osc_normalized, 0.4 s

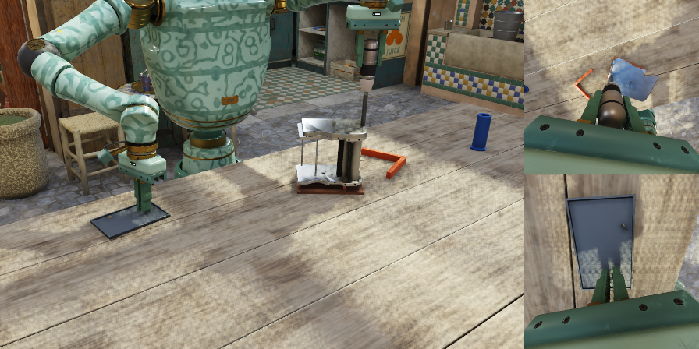R 428 -399 19, 3 -8 -100, -95 -31 0, 7. L 596 114 317, 1 -1 -100, -49 -87 0, 35. Base. Camera 1397 -736 553, -75 51 -42, 57 82 0

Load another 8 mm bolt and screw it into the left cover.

[0.000, 0.001, -0.015, 0.000, 0.000, 0.000, 0.84, 0.000, 0.000, 0.000, 0.000, 0.000, 0.000, 0.99, 0.000, 0.000, 0.000]
